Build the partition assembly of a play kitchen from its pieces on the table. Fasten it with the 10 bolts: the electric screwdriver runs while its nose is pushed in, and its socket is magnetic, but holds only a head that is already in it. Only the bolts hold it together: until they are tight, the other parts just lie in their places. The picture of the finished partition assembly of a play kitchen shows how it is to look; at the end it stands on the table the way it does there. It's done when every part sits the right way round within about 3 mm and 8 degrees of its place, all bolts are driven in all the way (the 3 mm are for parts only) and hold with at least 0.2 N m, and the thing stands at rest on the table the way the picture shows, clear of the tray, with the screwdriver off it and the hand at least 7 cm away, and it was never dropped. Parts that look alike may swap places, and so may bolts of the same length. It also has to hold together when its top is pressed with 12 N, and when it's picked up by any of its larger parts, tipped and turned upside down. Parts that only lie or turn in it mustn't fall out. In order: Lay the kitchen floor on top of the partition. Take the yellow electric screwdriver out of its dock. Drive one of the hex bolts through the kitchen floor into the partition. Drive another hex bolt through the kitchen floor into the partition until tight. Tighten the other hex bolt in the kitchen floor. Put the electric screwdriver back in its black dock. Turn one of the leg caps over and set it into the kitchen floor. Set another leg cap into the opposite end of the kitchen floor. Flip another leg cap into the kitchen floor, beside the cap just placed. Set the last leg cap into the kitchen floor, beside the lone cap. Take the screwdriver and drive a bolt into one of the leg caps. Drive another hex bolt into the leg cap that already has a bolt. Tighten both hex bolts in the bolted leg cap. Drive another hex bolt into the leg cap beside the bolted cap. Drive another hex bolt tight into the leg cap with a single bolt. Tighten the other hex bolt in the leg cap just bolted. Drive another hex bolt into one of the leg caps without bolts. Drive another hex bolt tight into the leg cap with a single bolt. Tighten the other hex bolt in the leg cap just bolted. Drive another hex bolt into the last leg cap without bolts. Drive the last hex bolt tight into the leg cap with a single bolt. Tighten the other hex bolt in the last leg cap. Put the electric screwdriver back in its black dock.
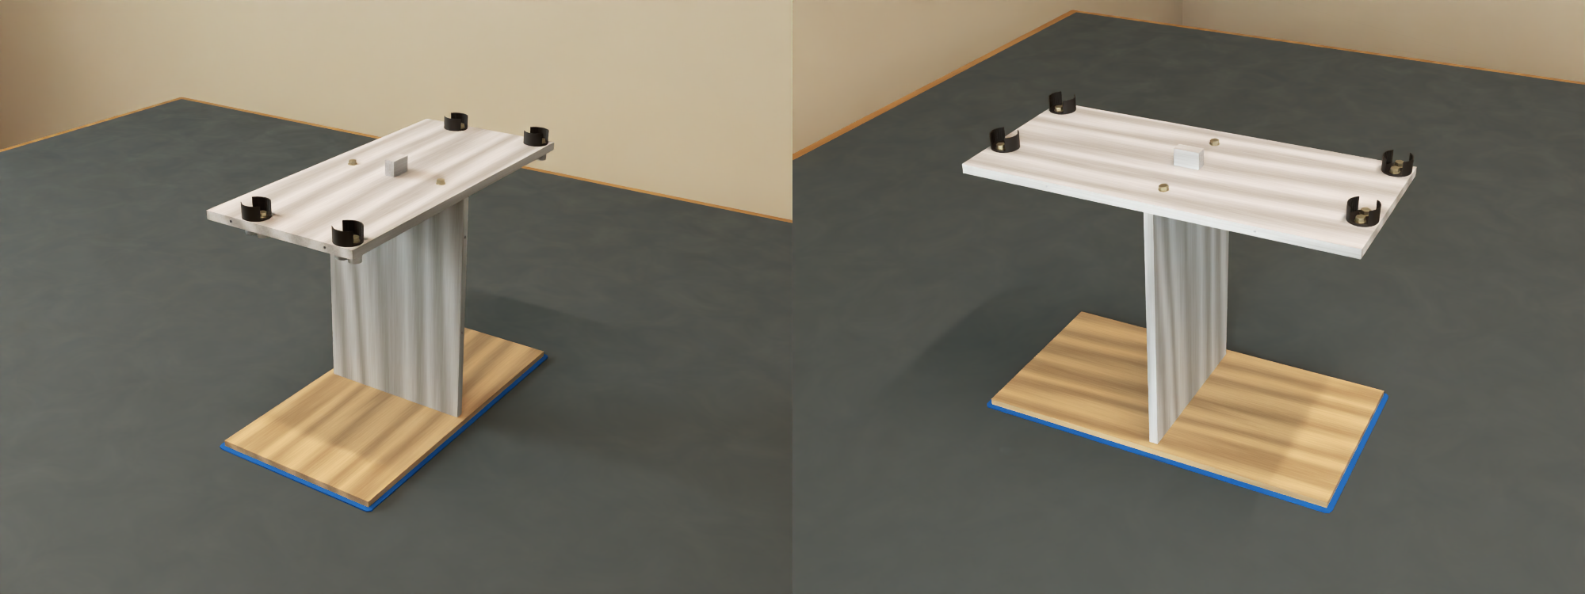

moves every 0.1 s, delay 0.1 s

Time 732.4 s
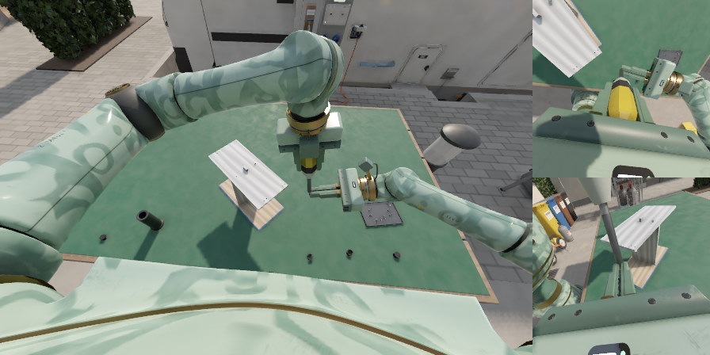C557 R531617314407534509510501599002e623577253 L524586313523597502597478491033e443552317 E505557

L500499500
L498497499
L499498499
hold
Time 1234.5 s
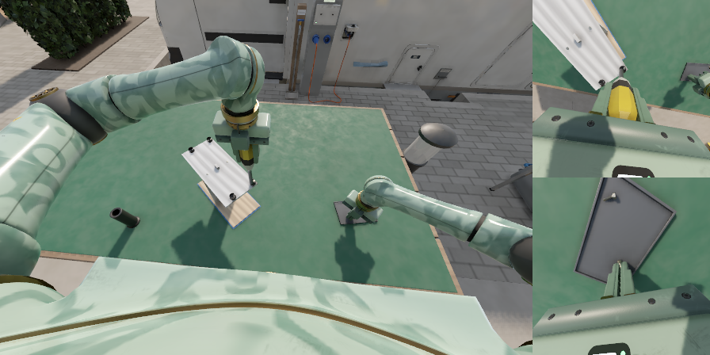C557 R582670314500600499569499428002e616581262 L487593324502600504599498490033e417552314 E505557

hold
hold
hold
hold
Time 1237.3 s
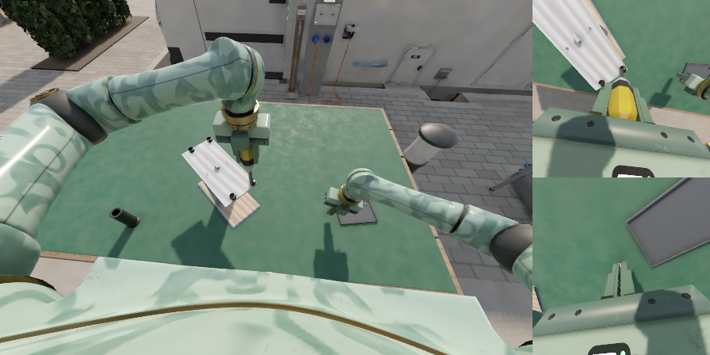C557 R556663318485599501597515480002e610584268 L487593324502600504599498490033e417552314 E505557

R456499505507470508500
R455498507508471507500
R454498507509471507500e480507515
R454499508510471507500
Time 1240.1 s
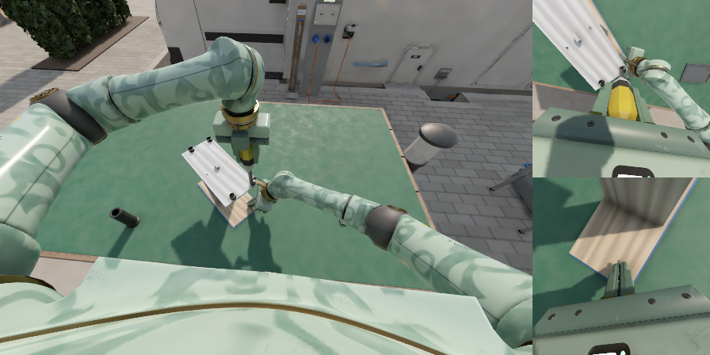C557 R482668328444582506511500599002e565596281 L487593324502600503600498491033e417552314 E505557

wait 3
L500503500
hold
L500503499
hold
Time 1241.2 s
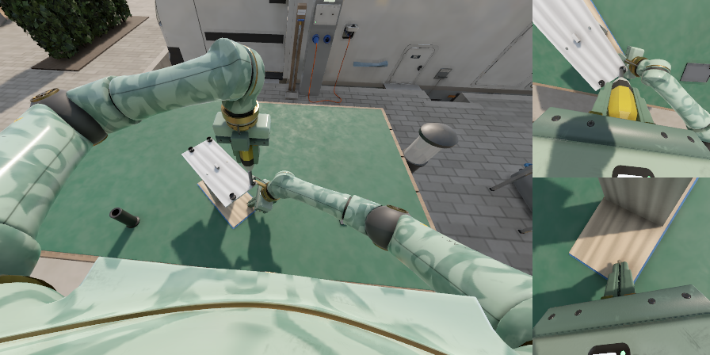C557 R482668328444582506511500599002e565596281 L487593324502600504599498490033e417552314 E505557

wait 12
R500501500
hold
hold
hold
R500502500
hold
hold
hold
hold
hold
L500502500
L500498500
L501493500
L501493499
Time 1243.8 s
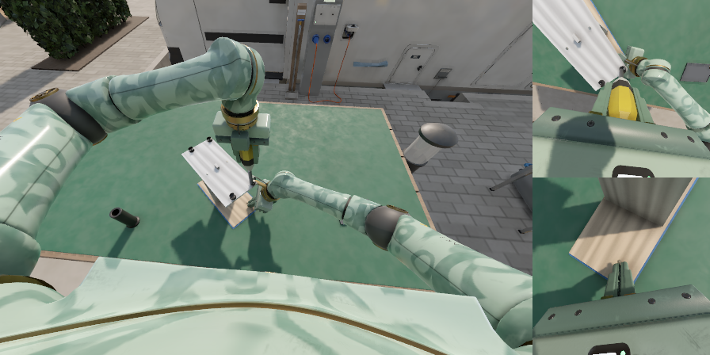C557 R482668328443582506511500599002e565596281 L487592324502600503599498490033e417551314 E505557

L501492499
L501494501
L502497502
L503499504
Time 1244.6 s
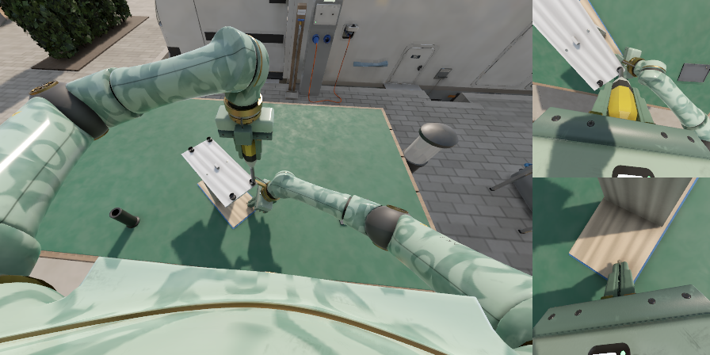C557 R482668328443582506511500599002e565596281 L489591325502600503599498490033e418550315 E505557

L501500500
hold
L501500499
L500500499
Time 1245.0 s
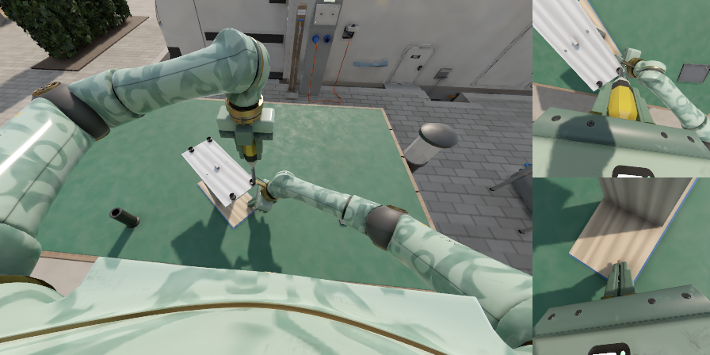C557 R482668328443582506511500599002e565596281 L489591325502600503599498490033e419550315 E505557

L499500499500500500500
hold
hold
hold
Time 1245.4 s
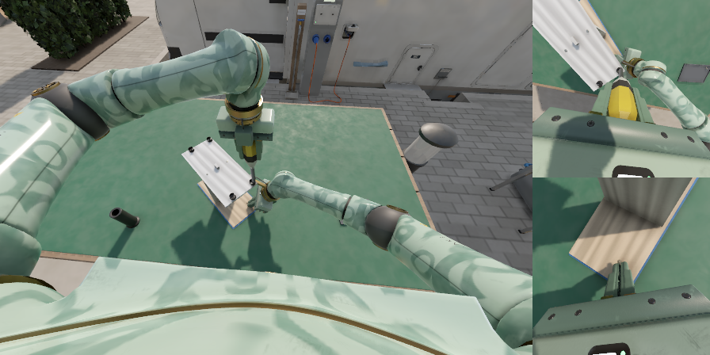C557 R482668328443582506511500599002e565596281 L489591325502600504599498490033e418550315 E505557

L500500500
hold
hold
hold
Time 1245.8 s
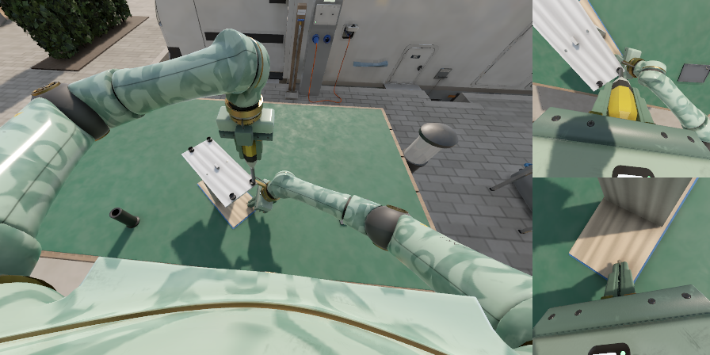C557 R482668328443582506511500599002e565596281 L489591325502600503599498490033e419550315 E505557

hold
hold
hold
L500501500
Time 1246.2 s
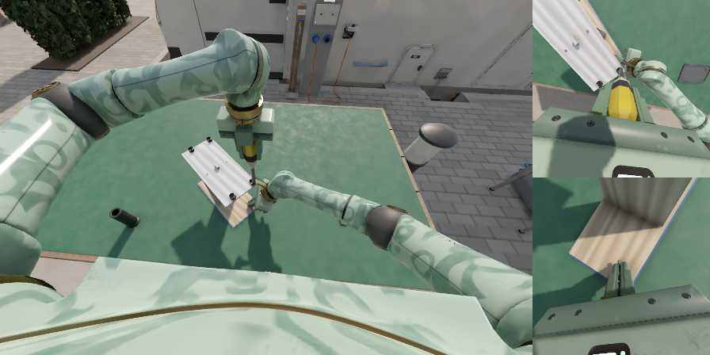C557 R482668328443582506511500599002e565596281 L489591325502600503599498490033e419550315 E505557

L500503500
L500504500
L499504500
L499504500
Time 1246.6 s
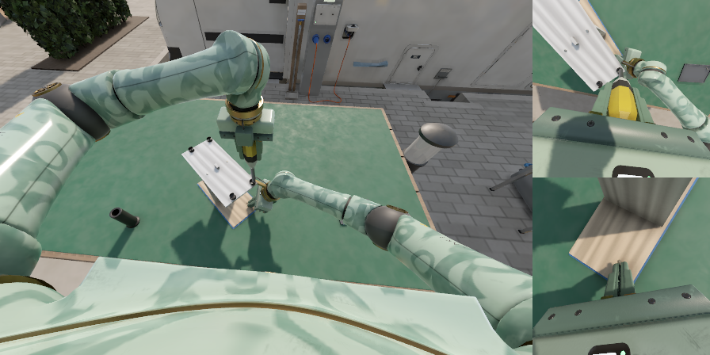C557 R482668328443582507511500599002e565596281 L489592325502600503599498490033e419551315 E505557

hold
hold
hold
L499503500
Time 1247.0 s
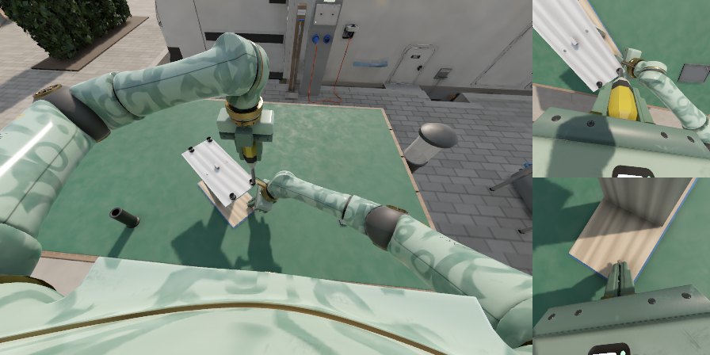C557 R482668328443582507511500599002e565596281 L489592325503600503599498490033e418551315 E505557

hold
L500503499
hold
hold
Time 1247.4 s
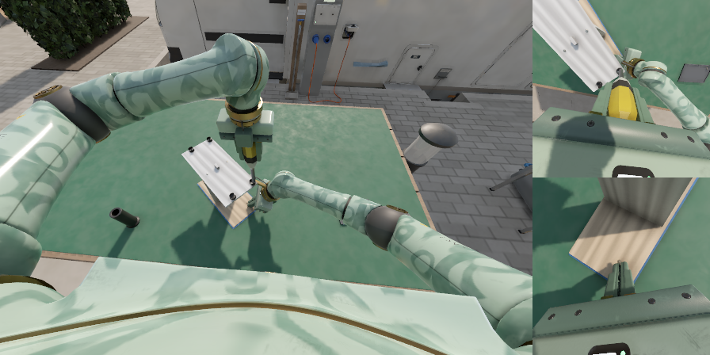C557 R482668328443582507511500599002e565596281 L489593325502600504599498490033e419551315 E505557

hold
hold
hold
hold
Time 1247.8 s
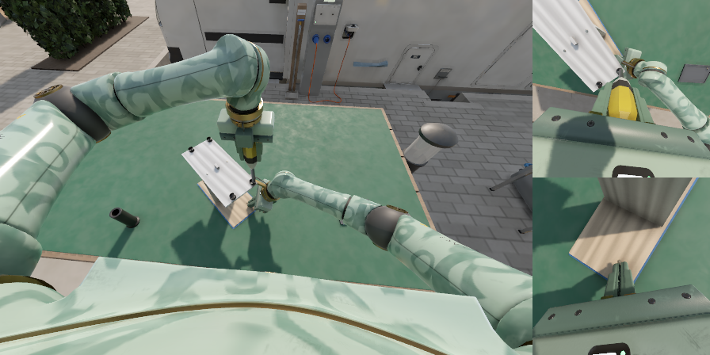C557 R482668328443582507511500599002e565596281 L489593325502600504599498490033e419551315 E505557

L499503500
hold
hold
hold
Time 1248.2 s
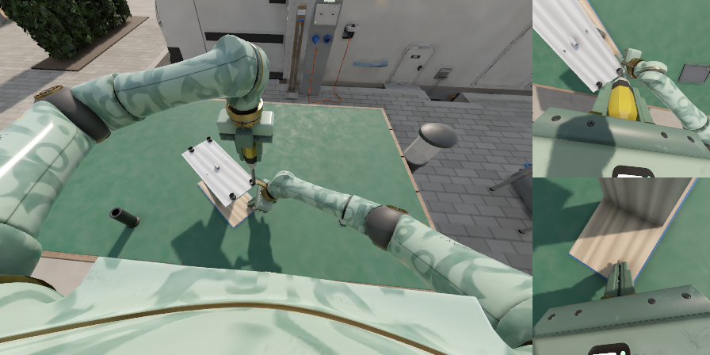C557 R482668328443582507511500599002e565596281 L489593325503600504599498490033e418551314 E505557

L500503501
hold
hold
L499502500
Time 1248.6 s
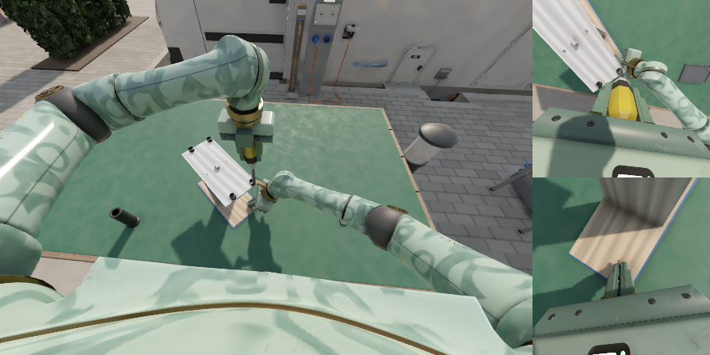C557 R482668328443582507511500599002e565596281 L489593326502600503599498490033e419551315 E505557

hold
hold
L500503500
hold
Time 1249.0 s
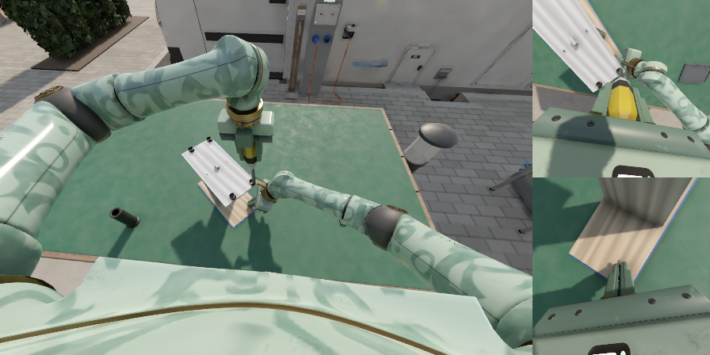C557 R482668328443582507511500599002e565596281 L489593325503600503600498491033e418552315 E505557

hold
hold
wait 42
L500501500
L500498500
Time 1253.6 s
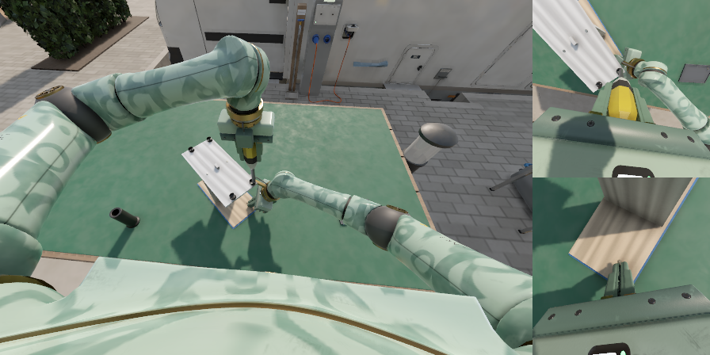C557 R482668328443582507511500599002e565596281 L489593325502600503599498490033e419551315 E505557

L499495500
L499491499
L499485499e500492501
R501501499 L500481497500500499500
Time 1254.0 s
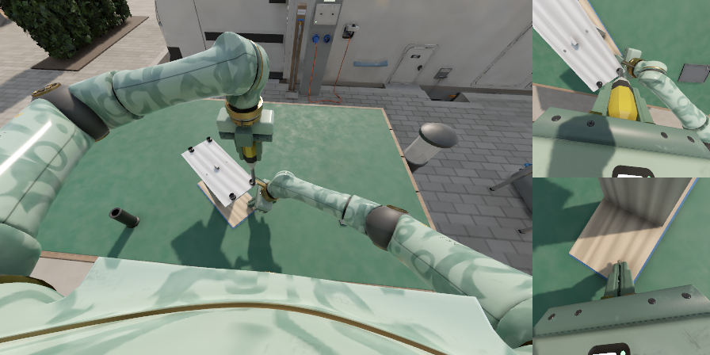C557 R482668328443582506511500599002e565596281 L489591325502600503599498490033e418549315 E505557

R502499499 L504479495500500497500
R505494499 L508479493500500495500
R508485498500500502500 L513480489499500492500
R512477496500500505500 L516482487499500490500
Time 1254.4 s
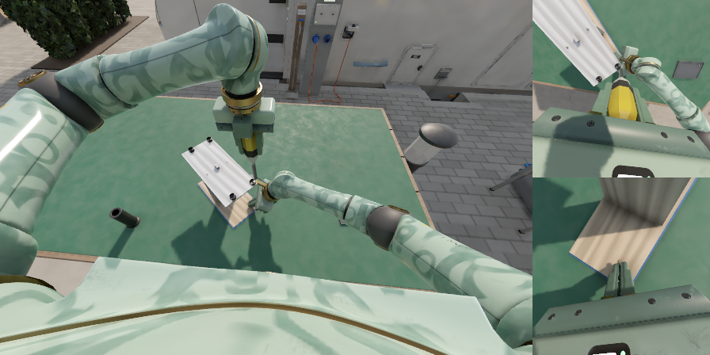C557 R483667327444582507511500599002e567596281 L491584323506600503599494490033e418546315 E505557

R515468493500500509500 L516484487499500490500
R516462491501500512500 L514487489499500492500
R517457490501499515500 L510490492499500494500
R518455489501499517500 L506494495500500496500
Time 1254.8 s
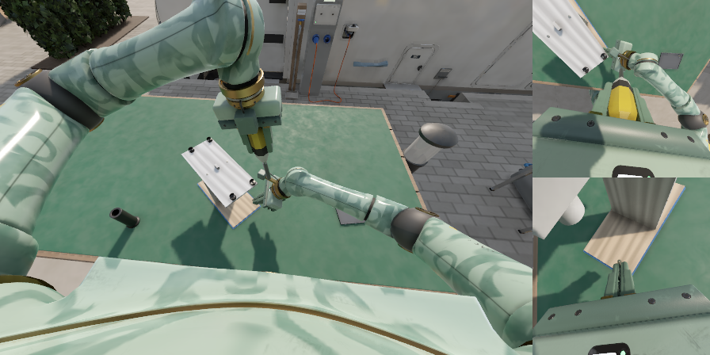C557 R490653325433574508511500599002e585595277 L497577318520598502597480490033e419546315 E505557

R518455489501499518500 L502497498
R518455488502500518500
R519454487502500519500
R520454487501499518500
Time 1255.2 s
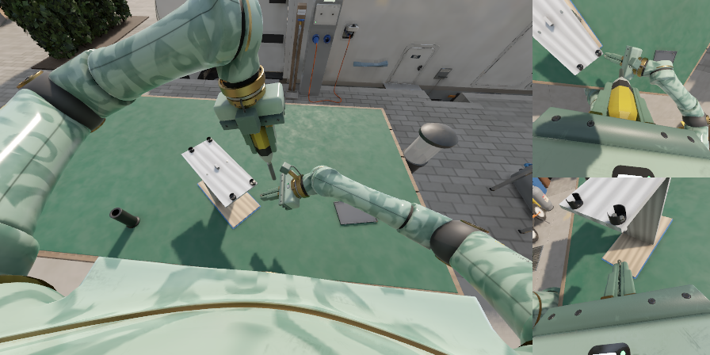C557 R498634320417556509511500599002e600593268 L498576318523597502597477490033e418546315 E505557

R518458490501499516500
R515465493502500514500
R510476496501500510500
R506485498501500507500
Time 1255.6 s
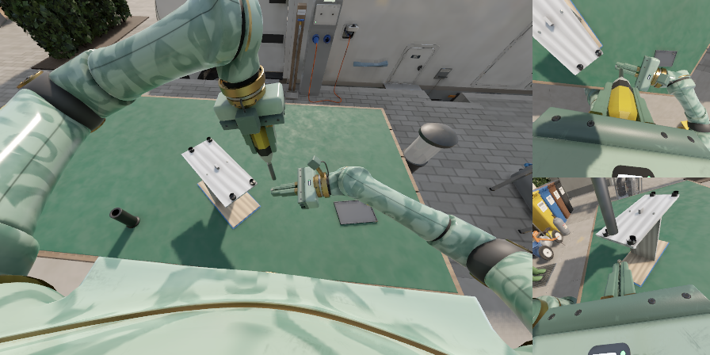C557 R505619316408539510511501599002e607591261 L498576318523597502597477490033e418546315 E505557

R503493499
R501498499
hold
hold
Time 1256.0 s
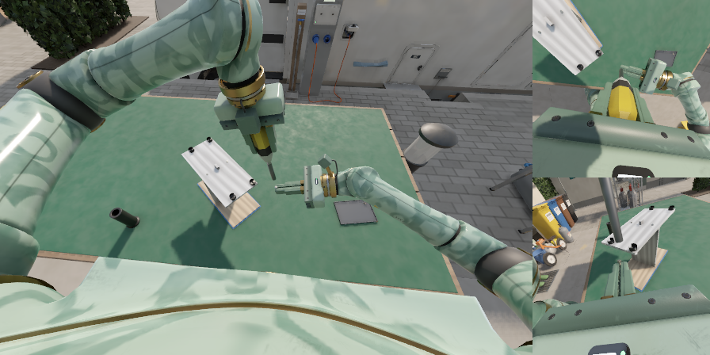C557 R507616316406533510511500599002e608592259 L498576318523597502597477490033e418546315 E505557

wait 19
L500499499
L500502498e502506500
L501506496
L502512495
